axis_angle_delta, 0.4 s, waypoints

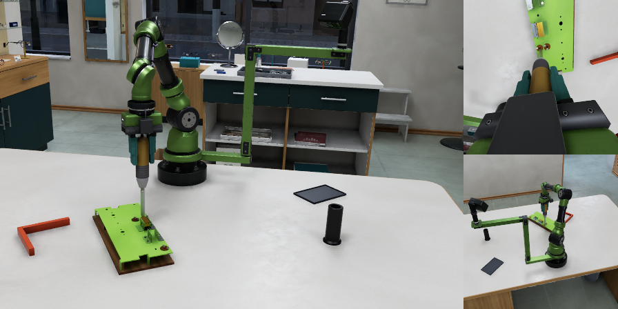R 399 -19 197, 2 0 -100, 53 -85 1, 34. Camera 1586 345 612, -95 -10 -31, -12 99 4

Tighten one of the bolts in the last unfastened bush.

position: 0.1 -0.1 0.7; rotation: 0.67 0.74 -0.07 0.5; gripper: 0.0
